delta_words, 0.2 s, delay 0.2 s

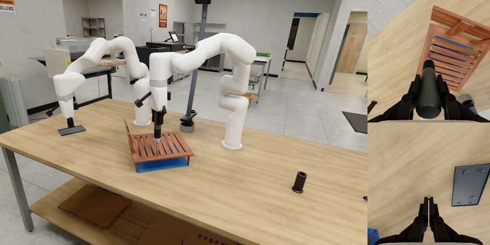R -632 544 1206, 4 100 3, -56 0 83, 2. L -98 377 943, -1 100 -1, -58 0 82, 32. Camera 646, 2 38 92, 100 -5 0

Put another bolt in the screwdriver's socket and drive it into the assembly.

R right 38 up 8 near 42 tipnear 6 ccw 34 tipleft 5 close 2 L down 5 tipaway 0 close 32
